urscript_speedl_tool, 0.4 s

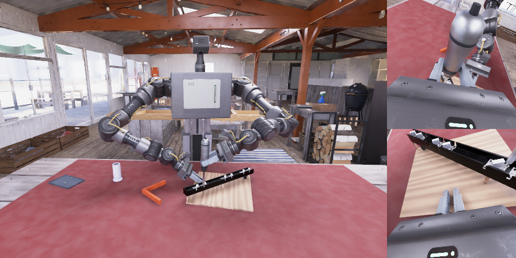R 36 506 967, 81 58 -12, -15 0 -99, 11. L 46 351 849, -89 45 0, -2 -5 100, 35. Base. Camera 527, 0 24 97, 100 0 0

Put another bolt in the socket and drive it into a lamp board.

speedl(in_tool([0.000, 0.000, 0.000, 0.00, 0.00, 0.00]), a=5) # right
rq_move(230) # right
speedl(in_tool([-0.006, -0.002, 0.000, 0.00, 0.00, 0.00]), a=5) # left
rq_move(254) # left
set_base([0.000, 0.000, 0.000])
